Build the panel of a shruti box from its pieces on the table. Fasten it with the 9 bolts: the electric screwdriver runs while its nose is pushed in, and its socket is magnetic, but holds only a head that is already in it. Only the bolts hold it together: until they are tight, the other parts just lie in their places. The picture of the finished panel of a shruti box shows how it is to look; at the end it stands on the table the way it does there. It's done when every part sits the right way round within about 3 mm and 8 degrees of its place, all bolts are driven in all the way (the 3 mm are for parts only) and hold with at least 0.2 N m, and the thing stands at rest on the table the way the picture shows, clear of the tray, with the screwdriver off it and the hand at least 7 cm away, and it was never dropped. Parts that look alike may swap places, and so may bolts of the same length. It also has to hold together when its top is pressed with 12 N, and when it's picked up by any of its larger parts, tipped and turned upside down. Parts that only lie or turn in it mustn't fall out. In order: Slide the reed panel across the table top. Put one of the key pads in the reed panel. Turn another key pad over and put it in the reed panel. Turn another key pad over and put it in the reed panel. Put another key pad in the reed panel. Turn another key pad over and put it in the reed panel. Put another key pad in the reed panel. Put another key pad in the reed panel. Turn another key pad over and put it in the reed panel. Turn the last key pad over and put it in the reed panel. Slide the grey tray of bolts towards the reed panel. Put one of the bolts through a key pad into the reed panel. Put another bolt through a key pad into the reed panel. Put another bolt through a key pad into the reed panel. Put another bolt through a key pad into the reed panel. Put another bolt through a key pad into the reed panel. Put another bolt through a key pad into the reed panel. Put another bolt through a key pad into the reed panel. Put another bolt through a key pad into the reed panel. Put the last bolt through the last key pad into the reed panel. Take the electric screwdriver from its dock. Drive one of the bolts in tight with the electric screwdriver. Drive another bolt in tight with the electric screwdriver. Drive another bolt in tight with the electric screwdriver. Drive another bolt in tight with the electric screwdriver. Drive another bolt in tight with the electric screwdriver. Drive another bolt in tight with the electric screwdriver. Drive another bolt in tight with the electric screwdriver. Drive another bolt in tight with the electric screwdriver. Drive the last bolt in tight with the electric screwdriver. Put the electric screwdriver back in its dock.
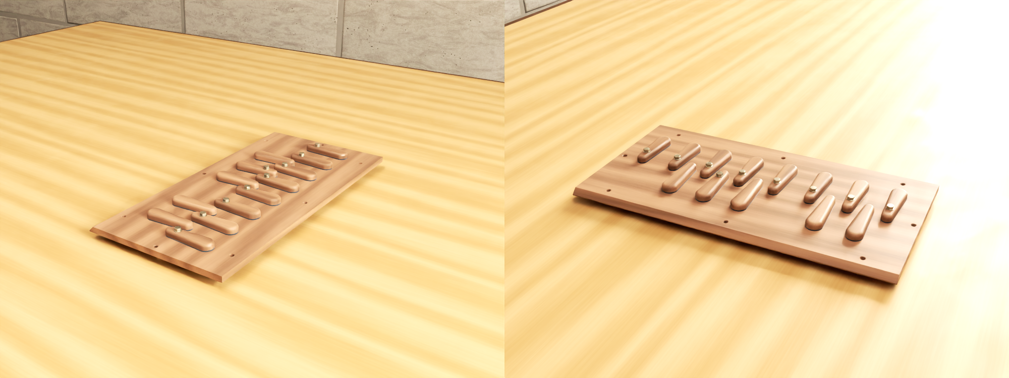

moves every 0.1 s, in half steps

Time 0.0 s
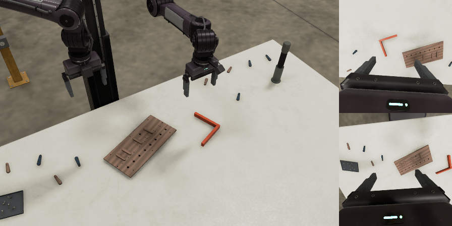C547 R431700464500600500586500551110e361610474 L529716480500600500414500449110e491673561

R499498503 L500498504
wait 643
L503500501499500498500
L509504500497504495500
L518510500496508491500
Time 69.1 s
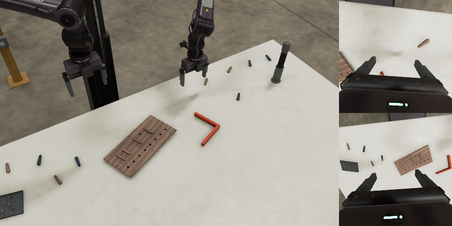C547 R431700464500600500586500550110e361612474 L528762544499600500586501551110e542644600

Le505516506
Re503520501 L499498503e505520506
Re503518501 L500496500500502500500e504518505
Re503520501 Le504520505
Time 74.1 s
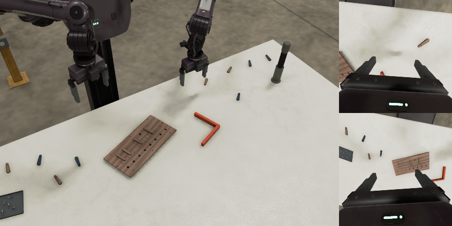C547 R434704463499600499569501573110e364628488 L528762544499600500586501551110e546679613

R513522496499456503500e523516487
R516524497499450503500
R518528496498446501500e525518483
R518530496500444500500
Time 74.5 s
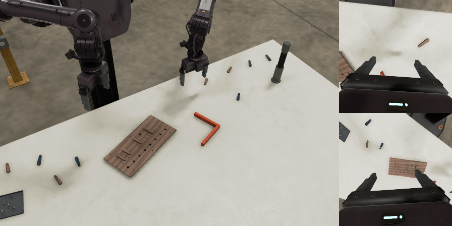C547 R438710461498600498537502593110e369632485 L528762544499600500586501551110e546680613

R518534496501440502500e528520484
R521536497499436503500e532524483
R523538498501432502500
R524540499501430502500e531528485
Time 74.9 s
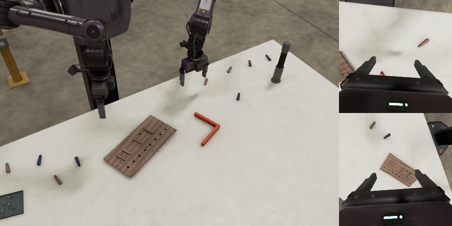C547 R443718460497600498488502599110e375636482 L528762544499600500586501551110e546679613

R524540499501430502500
R523542502501428502500e531532485
R524544504500426500500
R525546506503426501500e530534488
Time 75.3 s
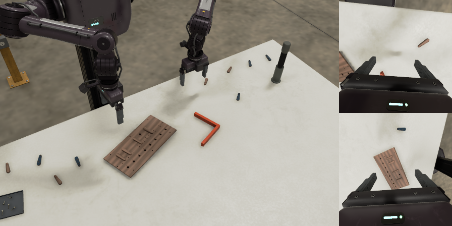C547 R449728460497600497437500578110e381642479 L528762544499600500586501551110e546679613

R523544507503428501500e530538488
R524544508503428501500e526538490
R523544511502428499500e527536491
R521544512502430499500e525534492
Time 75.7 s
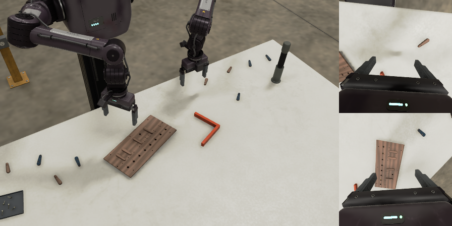C547 R455738462497600498405498532110e386650477 L528762544499600500586501551110e546680613

R520544513500432500500e526534494
R520542513502436499500e525534497
R519540515502438499500e523534498
R519538515502442499500e523534498 L498498501
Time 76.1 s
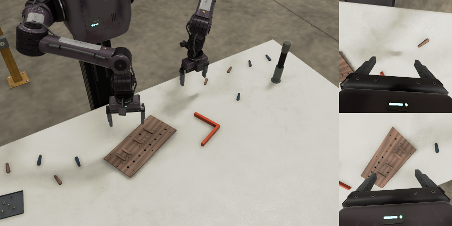C547 R460748465498600498402498482110e391657476 L528762544499600500586501551110e546680613

R516536515502446499500
R514534515502448499500e520530499
R511530514502454499500
R509528514502458499500e513526500
